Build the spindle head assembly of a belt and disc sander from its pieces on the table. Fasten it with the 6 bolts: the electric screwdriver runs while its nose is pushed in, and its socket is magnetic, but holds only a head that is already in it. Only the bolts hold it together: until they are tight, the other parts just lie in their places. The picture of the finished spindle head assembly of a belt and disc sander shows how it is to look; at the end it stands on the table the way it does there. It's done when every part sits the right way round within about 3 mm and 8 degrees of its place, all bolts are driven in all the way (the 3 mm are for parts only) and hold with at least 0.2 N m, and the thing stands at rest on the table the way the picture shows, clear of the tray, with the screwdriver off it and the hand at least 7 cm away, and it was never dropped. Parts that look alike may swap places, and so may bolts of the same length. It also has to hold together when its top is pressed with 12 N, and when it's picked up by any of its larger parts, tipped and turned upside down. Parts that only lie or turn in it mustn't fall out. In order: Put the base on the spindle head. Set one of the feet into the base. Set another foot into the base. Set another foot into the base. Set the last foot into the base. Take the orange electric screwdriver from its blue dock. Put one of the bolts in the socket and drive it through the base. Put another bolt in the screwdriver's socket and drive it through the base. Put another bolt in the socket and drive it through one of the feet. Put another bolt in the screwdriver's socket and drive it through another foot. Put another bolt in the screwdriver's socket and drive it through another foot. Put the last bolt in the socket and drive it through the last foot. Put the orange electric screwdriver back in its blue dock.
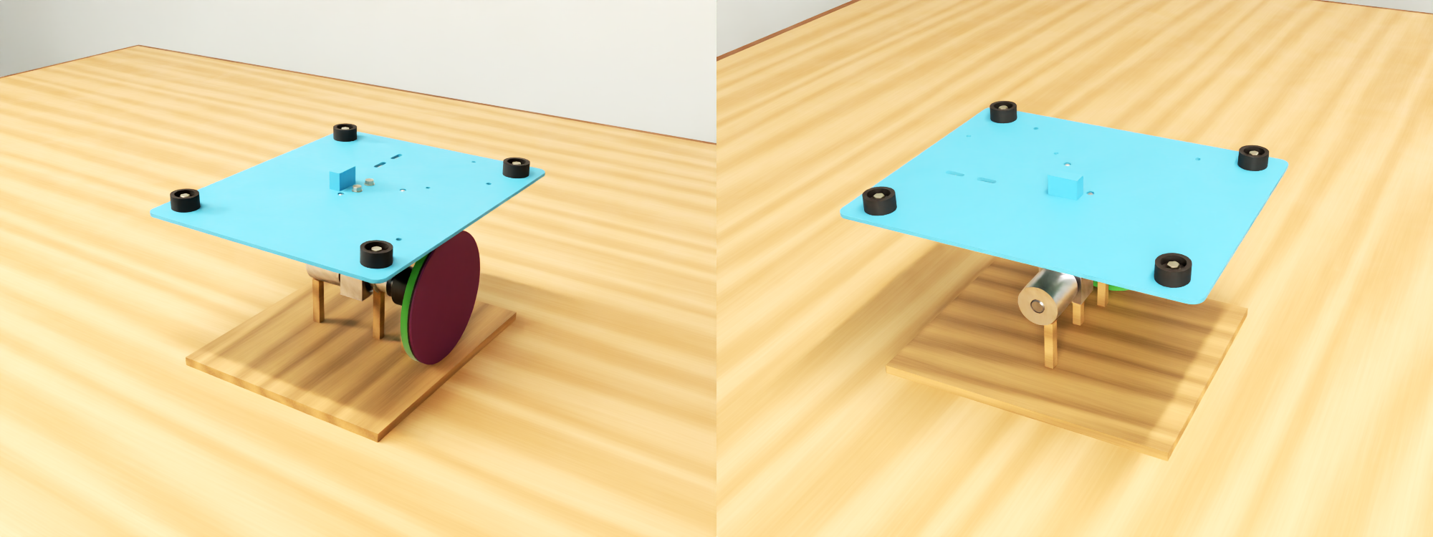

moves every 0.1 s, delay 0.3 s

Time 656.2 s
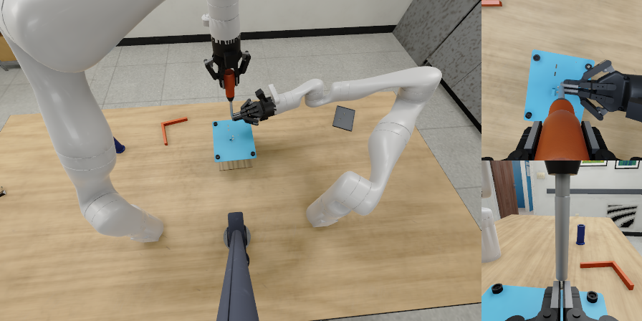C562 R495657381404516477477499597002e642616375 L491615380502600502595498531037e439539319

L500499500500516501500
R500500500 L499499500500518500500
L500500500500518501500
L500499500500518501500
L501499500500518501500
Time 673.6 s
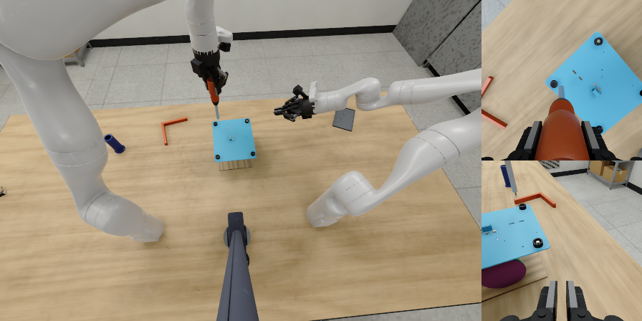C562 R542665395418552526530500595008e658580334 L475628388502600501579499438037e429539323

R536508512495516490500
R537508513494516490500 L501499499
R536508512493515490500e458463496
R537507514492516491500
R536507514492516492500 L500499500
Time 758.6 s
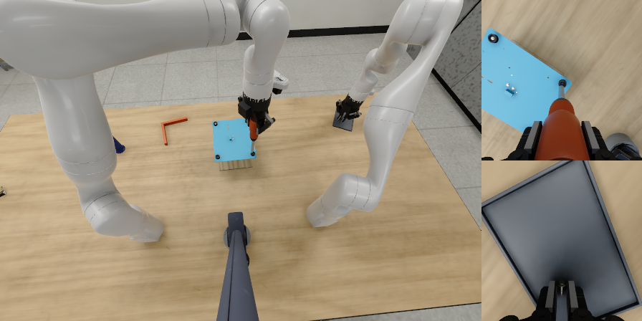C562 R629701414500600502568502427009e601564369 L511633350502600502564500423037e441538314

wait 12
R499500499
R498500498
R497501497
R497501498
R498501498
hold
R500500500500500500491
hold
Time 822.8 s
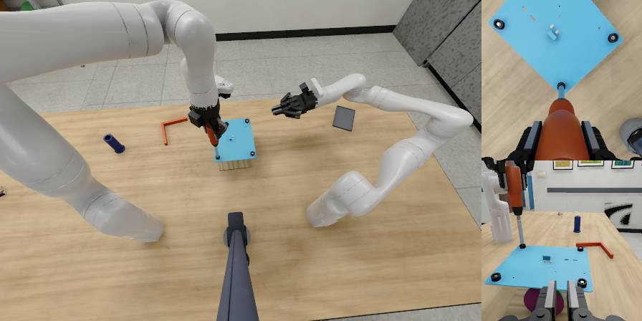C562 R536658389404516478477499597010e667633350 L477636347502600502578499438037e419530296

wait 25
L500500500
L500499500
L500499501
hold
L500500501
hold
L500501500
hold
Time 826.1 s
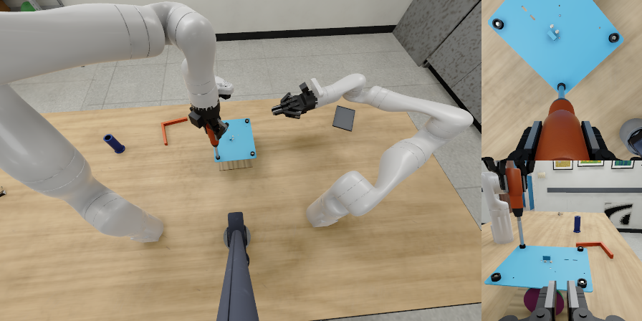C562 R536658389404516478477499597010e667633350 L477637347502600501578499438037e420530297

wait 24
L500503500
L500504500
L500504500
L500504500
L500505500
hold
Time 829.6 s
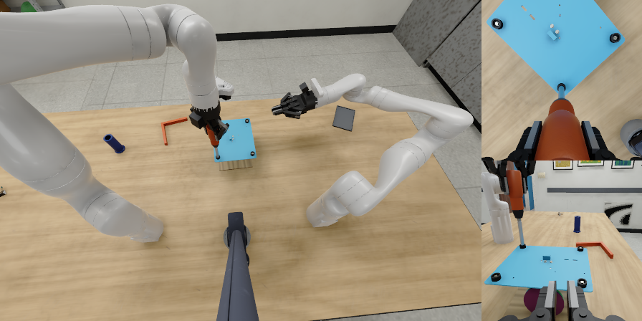C562 R536658389404516478477499597010e667633350 L477638347502600501578499438037e420531298

hold
L499505500
hold
hold
L500505500
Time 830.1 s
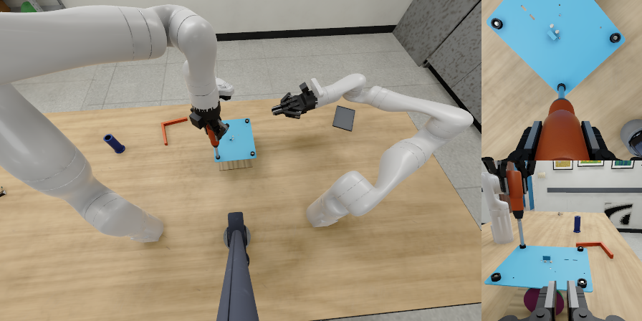C562 R536658389404516478477499597010e667633350 L477638347502600501578499438037e420531298

hold
L500505499501500500500
hold
hold
hold
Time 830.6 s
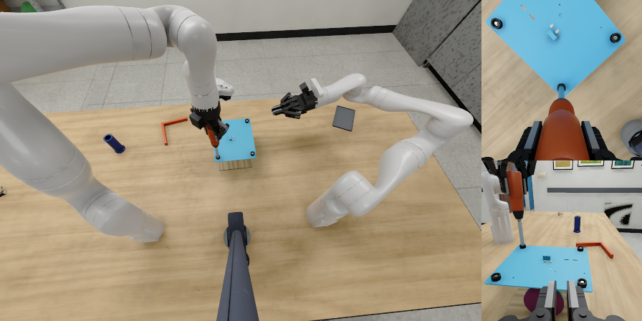C562 R536658389404516478477499597010e667633350 L477638347502600501578499438037e420531298

hold
Le498501505
hold
hold
hold
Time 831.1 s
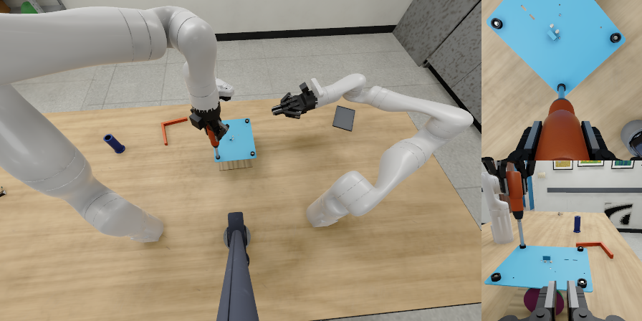C562 R536658389404516478477499597010e667633350 L477638347502600502578500438037e420531297

L500505500
hold
hold
hold
L499506500
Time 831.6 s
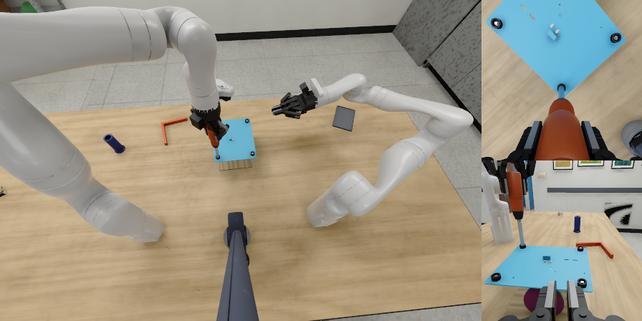C562 R536658389404516478477499597010e667633350 L477639347502600502578500438037e420531298

hold
hold
L500505500
hold
hold
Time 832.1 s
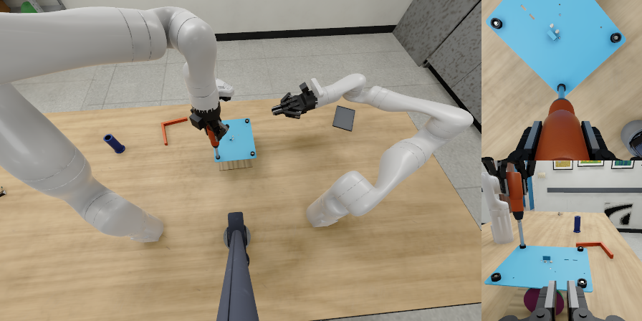C562 R536658389404516478477499597010e667633350 L477639347502600502578499438037e420531298

L500505500
hold
L500506500
hold
hold
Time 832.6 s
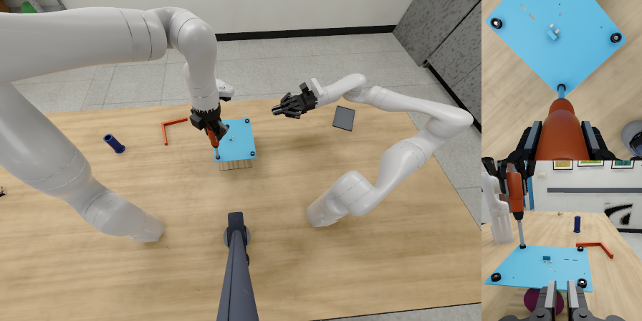C562 R536658389404516478477499597010e667633350 L477639347502600502578500438037e420531298

hold
hold
hold
hold
hold
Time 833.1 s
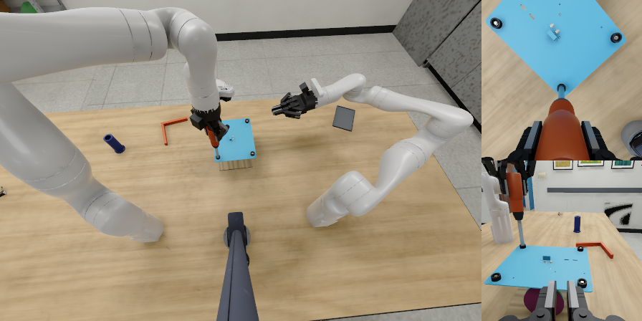C562 R536658389404516478477499597010e667633350 L477639347502600502578500438037e420531298

hold
hold
hold
L500506500
hold
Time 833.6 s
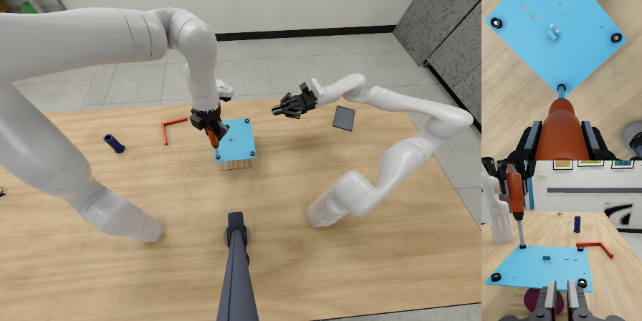C562 R536658389404516478477499597010e667633350 L477639347502600502579500439037e420531298

hold
hold
hold
hold
hold
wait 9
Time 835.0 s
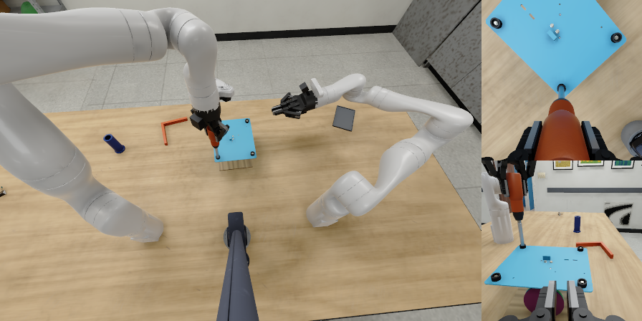C562 R536658389404516478477499597010e667633350 L477639347502600502578500438037e420531298

hold
hold
hold
hold
hold
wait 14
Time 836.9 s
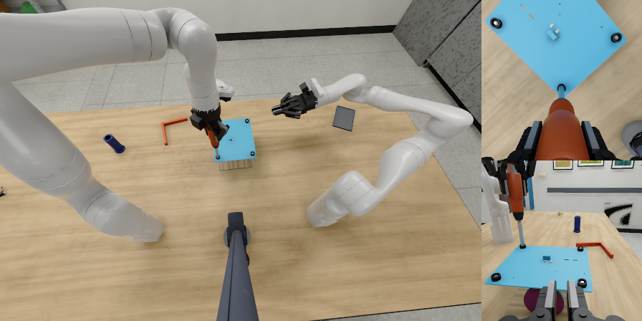C562 R536658389404516478477499597010e667633350 L477639347502600502578500438037e420531298

hold
hold
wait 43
L499505500
L499503499
L499500499
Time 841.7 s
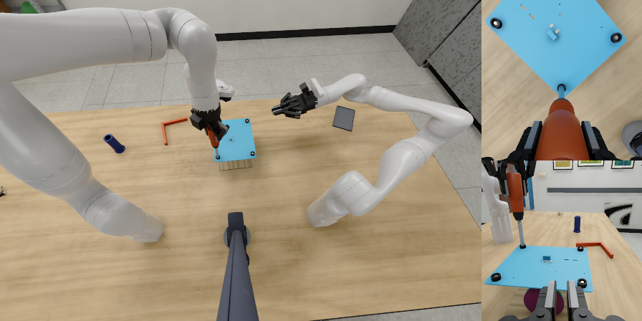C562 R536658389404516478477499597010e667633350 L477639347502600502578500438037e420531298

L500497500
L500497501
L500498501
hold
L500497500
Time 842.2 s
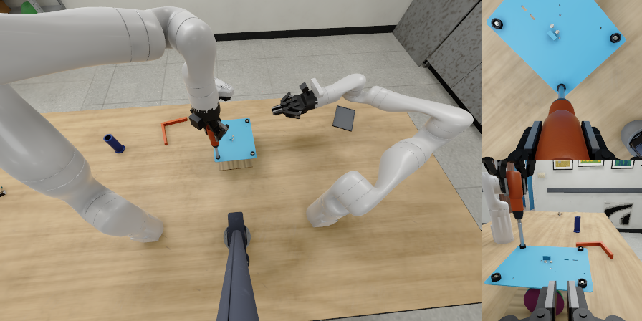C562 R536658389404516478477499597010e667633350 L477638347502600502578499438037e419531297

L501496500
hold
L501496500
hold
L500498500
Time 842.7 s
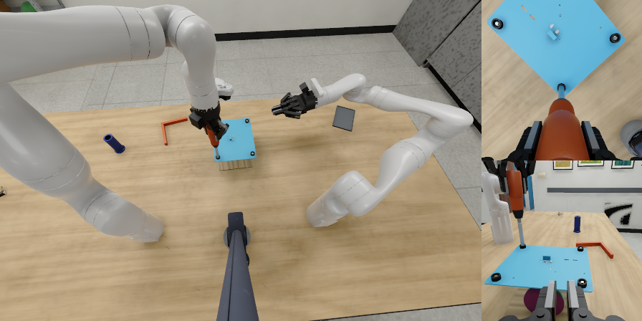C562 R536658389404516478477499597010e667633350 L477638347502600502578499438037e419531298

L500498500
L500497500
hold
L499498500
L499498499
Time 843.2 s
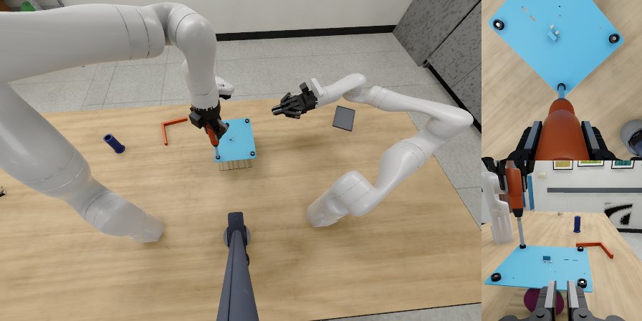C562 R536658389404516478477499597010e667633350 L477637347502600502578500438037e419530297

hold
L500498500
hold
L500498500
L500498500
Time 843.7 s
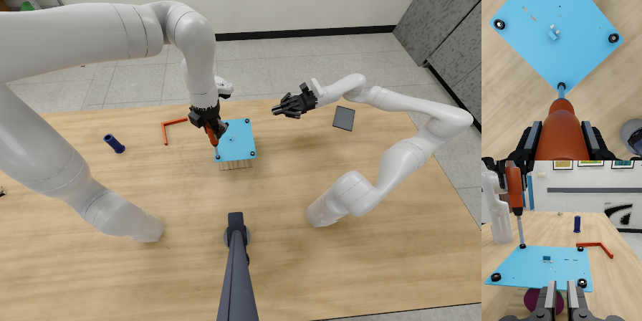C562 R536658389404516478477499597010e667633350 L477636347502600502578500438037e419530297

hold
L501498500
hold
L500498500
L500498500
L499496500
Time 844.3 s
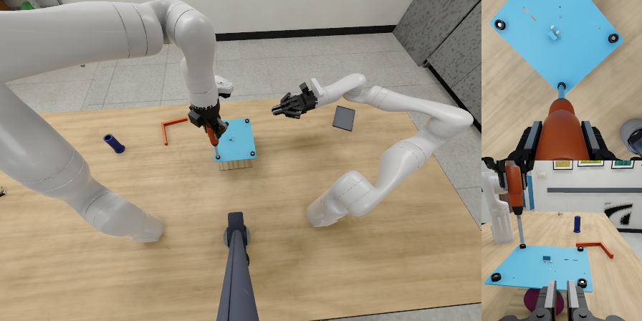C562 R536658389404516478477499597010e667633350 L477635347502600502578500438037e419530297

L499490500
L498483501
L487481503
L472485506
L458490510
L450493512
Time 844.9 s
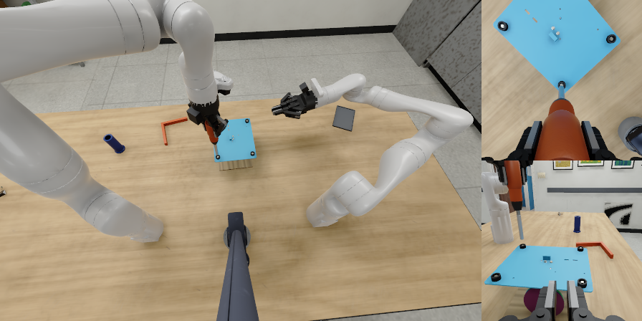C562 R536658389404516478477499597010e667633350 L476632347502600502578500438037e418530295

L446495513
L445496512
L445498513
L446500512
L446501513
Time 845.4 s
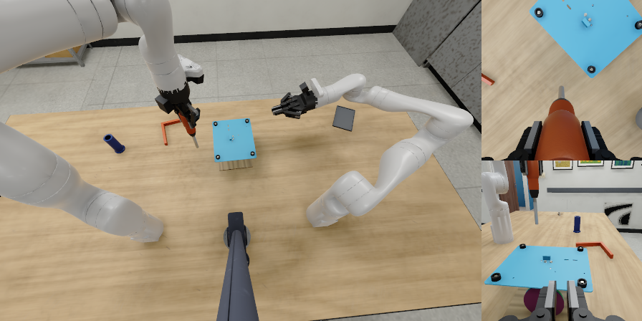C562 R536658389404516478477499597010e667633350 L455626352503600502578499438037e412529286

L446500513
L446500512
L447501512
L447502512
L446503512
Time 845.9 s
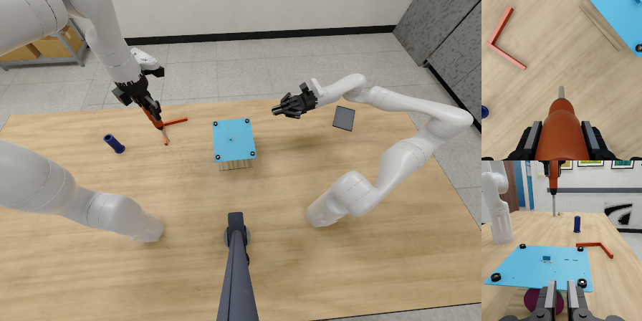C562 R536658389404516478477499597010e667633350 L426627359503600502578499438037e411529282

L444504510
L444505508
L444504510
L445504512
L445505514
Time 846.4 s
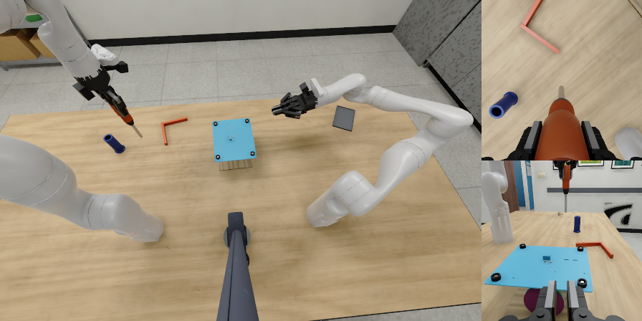C562 R536658389404516478477499597010e667633350 L398628365503600502578499438037e411529289

L444507514
L449510512e480508530
L457513509
L472514506
L486513503
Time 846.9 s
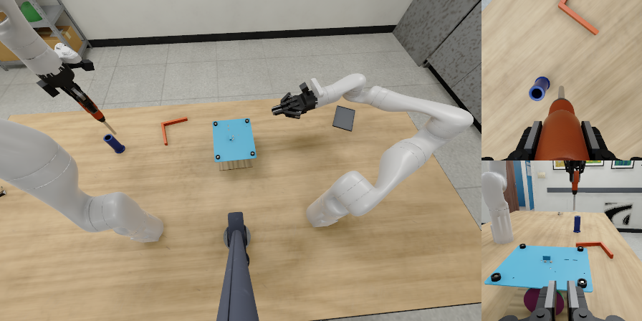C562 R536658389404516478477499597010e667633350 L368631372503600502578499438037e406532304

L497508502
hold
L501499500
hold
L500499500
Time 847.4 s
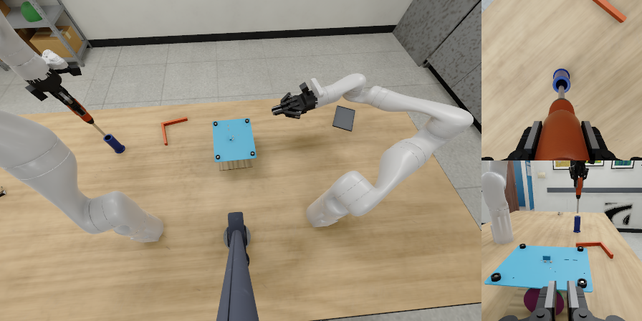C562 R536658389404516478477499597010e667633350 L355638375502600502578499438037e399535313

hold
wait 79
L500505500
L500514499
L500523498
L500528499
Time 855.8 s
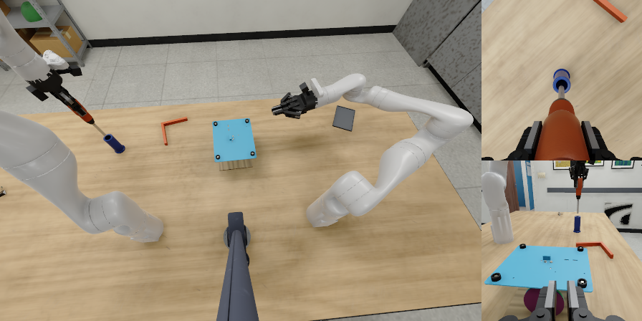C562 R536658389404516478477499597010e667633350 L355638375502600502578499438037e399535313

L500529500
L501529500
L500525501
L501524500
L501520500
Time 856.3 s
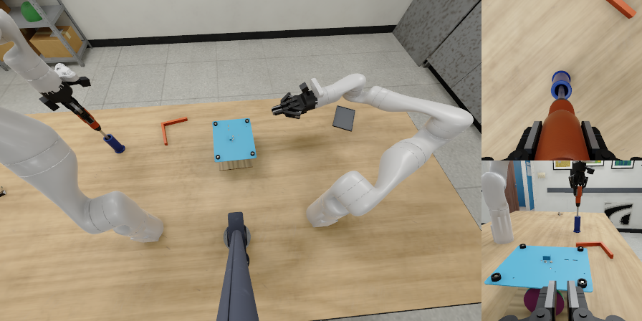C562 R536658389404516478477499597010e667633350 L355650375502600502578499438037e397536317

L501517500
L500513500
L500509501
L500506500
hold
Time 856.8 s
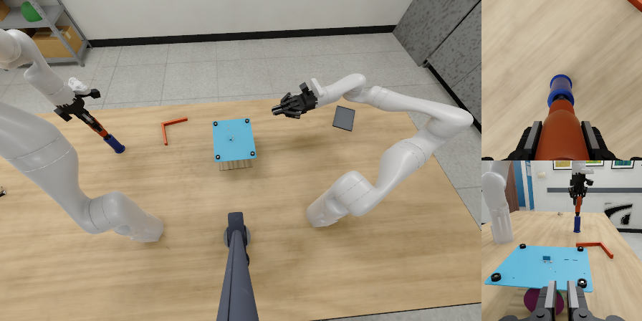C562 R536658389404516478477499597010e667633350 L356663375502600502578499438037e395538322

hold
hold
hold
Le494500496
hold
hold
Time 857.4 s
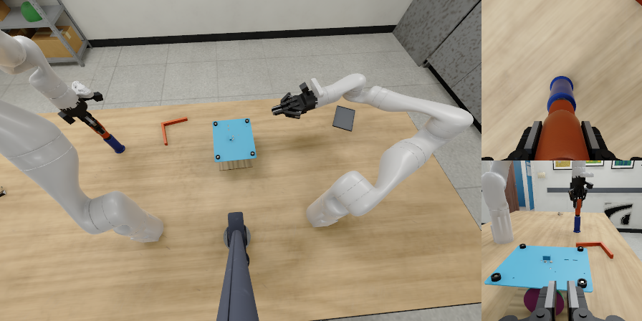C562 R536658389404516478477499597010e667633350 L355666375502600502578500438037e394539323

L501500500500500500521
hold
hold
hold
hold
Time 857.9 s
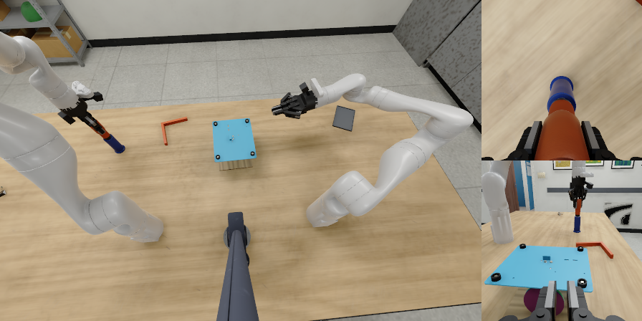C562 R536658389404516478477499597010e667633350 L355666375502600502578500438037e392539322

hold
L499499500
L500491500
L500480500
L499467501
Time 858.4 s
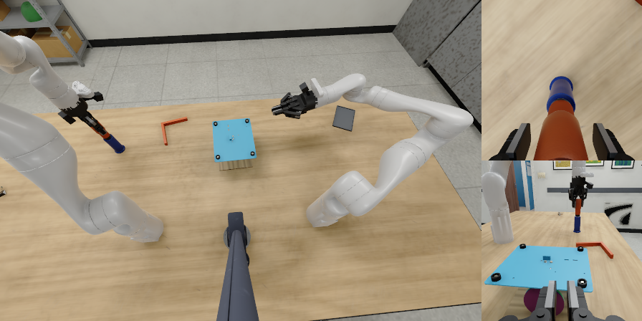C562 R536658389404516478477499597010e667633350 L356666375502600502578500438058e393539322

L499462501
L499466501
L500477501
L500489501
hold
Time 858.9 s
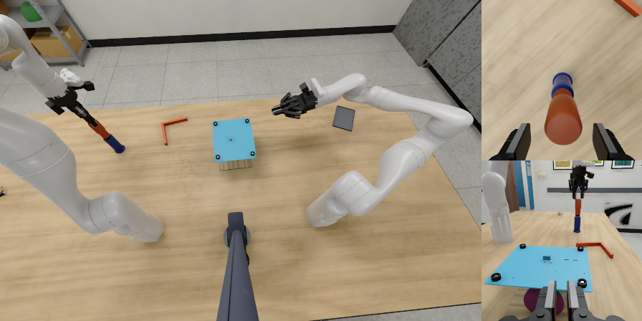C562 R536658389404516478477499597010e667633350 L355652375502600502578500438058e395536317

hold
hold
hold
hold
hold
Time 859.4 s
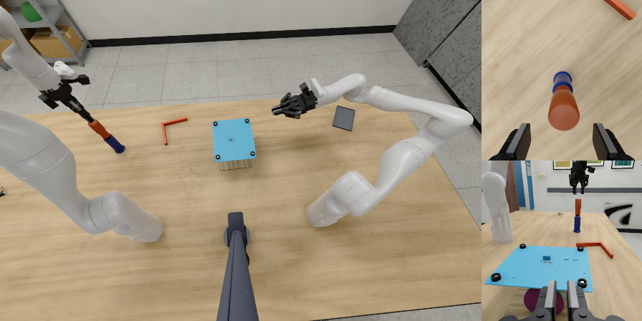C562 R536658389404516478477499597010e667633350 L355647376502600502578500438058e396536315

hold
hold
hold
hold
hold
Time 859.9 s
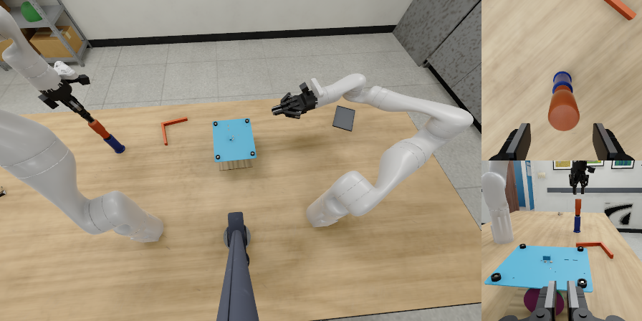C562 R536658389404516478477499597010e667633350 L355647376502600502578500438058e396536315

hold
hold
hold
hold
hold
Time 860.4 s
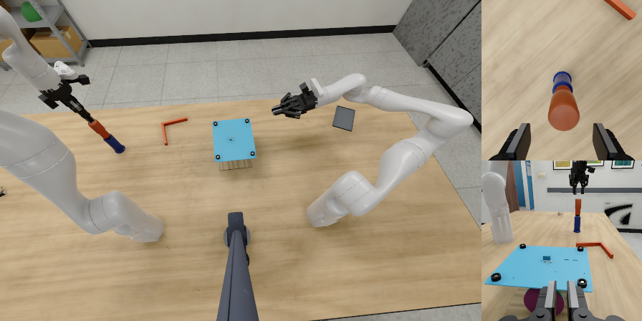C562 R536658389404516478477499597010e667633350 L355647376502600502578500438058e396536315

done
